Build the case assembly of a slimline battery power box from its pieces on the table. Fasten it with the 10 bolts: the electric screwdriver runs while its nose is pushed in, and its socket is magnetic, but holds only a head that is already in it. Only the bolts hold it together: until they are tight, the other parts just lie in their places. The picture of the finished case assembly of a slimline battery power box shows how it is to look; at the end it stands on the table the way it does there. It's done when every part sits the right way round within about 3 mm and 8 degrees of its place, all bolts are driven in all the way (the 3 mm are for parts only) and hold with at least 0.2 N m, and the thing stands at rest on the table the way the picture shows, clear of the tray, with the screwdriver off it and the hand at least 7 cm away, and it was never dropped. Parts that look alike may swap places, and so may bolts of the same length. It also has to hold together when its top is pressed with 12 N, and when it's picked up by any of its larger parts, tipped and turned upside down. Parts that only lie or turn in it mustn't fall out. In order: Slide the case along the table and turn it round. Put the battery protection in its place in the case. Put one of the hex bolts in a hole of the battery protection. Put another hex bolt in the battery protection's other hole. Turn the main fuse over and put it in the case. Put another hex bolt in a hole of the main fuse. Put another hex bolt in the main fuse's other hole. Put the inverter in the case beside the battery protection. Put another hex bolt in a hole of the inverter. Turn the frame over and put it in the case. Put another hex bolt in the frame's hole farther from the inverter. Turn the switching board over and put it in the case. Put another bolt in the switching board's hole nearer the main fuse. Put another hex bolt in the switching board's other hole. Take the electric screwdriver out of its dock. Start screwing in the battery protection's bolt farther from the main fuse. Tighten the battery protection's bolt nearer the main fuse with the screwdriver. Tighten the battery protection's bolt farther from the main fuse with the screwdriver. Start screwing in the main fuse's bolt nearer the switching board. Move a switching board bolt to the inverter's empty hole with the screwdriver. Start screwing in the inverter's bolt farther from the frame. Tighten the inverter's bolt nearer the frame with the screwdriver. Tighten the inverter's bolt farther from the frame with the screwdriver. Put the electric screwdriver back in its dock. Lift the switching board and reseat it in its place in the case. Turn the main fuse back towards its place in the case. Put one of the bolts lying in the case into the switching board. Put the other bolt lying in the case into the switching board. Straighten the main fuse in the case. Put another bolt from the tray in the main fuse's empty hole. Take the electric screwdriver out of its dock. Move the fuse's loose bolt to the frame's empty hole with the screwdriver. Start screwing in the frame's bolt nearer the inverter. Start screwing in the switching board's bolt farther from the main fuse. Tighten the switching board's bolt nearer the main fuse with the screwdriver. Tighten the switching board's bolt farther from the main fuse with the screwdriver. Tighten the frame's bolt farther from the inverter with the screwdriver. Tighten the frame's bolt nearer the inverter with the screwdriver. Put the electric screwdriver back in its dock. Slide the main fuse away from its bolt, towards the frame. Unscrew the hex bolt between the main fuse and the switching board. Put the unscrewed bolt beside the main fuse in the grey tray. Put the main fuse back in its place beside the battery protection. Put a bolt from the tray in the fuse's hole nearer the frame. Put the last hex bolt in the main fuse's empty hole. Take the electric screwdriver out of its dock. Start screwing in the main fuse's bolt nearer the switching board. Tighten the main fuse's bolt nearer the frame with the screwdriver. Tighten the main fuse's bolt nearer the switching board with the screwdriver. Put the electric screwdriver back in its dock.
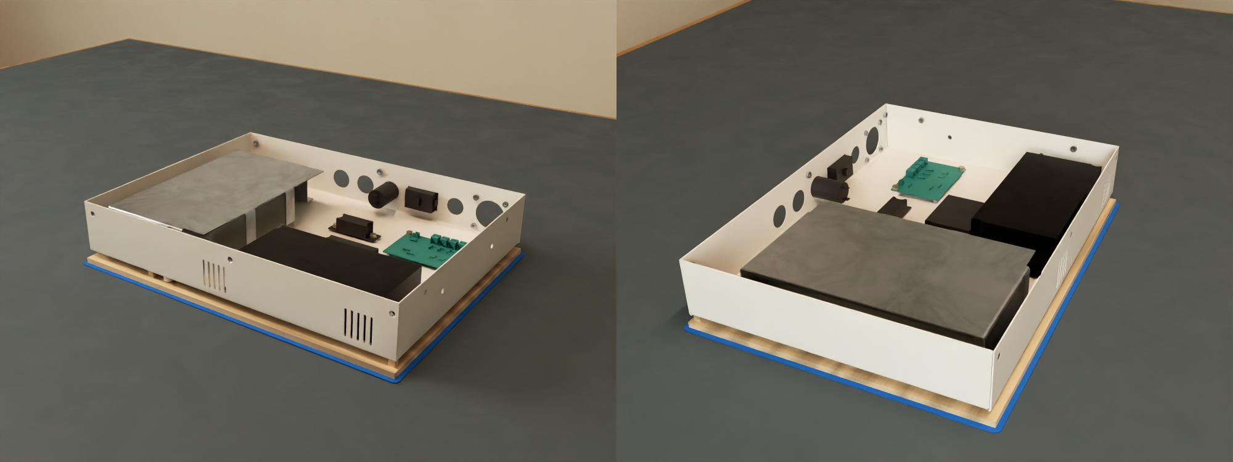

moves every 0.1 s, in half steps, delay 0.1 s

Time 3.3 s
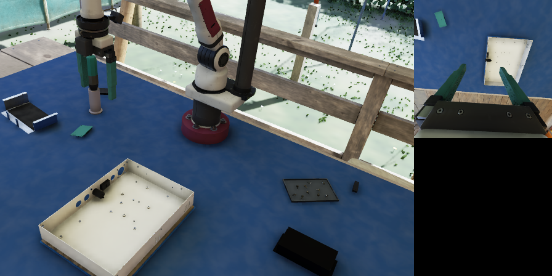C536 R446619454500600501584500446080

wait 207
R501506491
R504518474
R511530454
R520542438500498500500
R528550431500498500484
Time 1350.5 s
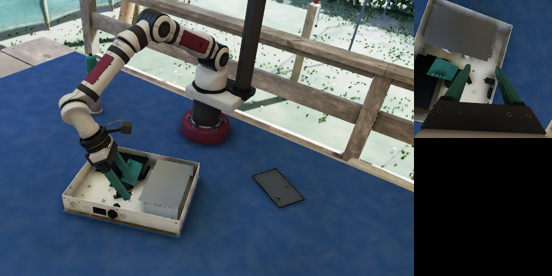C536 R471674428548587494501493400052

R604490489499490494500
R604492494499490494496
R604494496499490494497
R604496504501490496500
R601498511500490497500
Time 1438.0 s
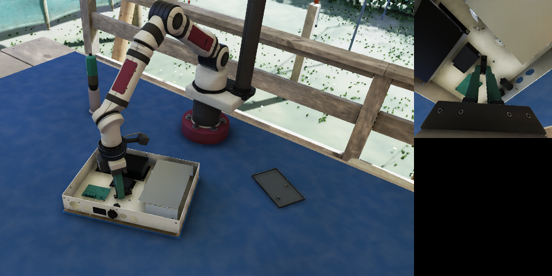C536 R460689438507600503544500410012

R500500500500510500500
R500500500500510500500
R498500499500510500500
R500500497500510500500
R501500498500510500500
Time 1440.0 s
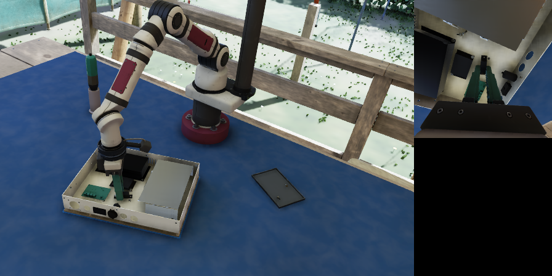C536 R460690437508600500508499400012

R501500498500510500500
R501500498500510500500
R500500500500510500500
R500500500500510500500
R500500500500510500500
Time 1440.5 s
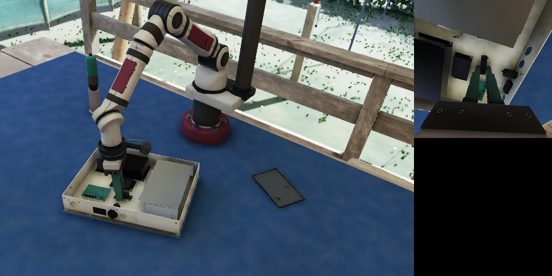C536 R460690437508600499499499400012

R500500500500510500500
R498498499501510498500
R498498499501510498500
R500500500500508500500
R500502500500508500500
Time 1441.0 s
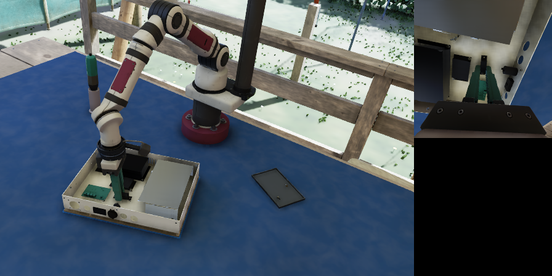C536 R460689436508600499490500401012

R501500498500508500500
R501500498500508500500
R498500499500508500500
R498500499500506500500
R500500500500506500500
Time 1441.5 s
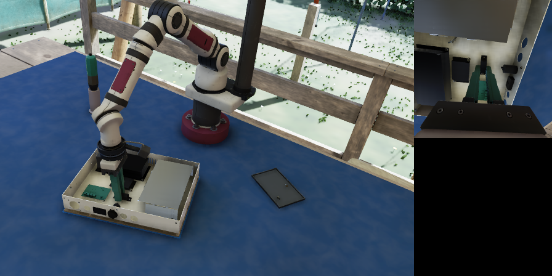C536 R460690436508600498482500402012

R500500500
R500500500500502500500
hold
hold
hold
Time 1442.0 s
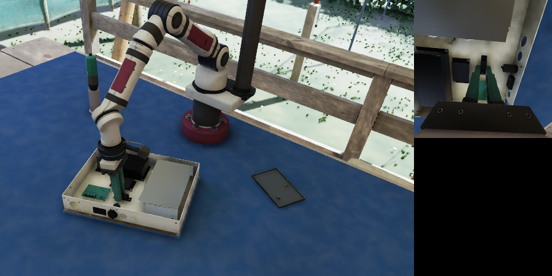C536 R460690436508600498480500402012

hold
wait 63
R501500498500500503500
R501500498501500506500
R500500500501500506500
R500500500501500506500
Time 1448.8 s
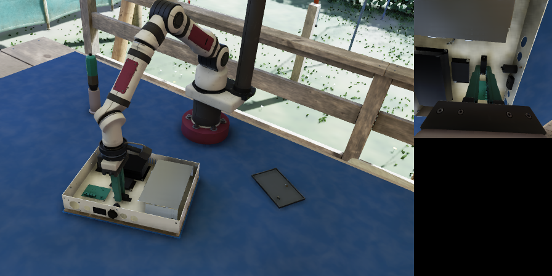C536 R460690436505600498480499402012

R500500500501500506500
R500502500
R500504500502500501500
hold
hold
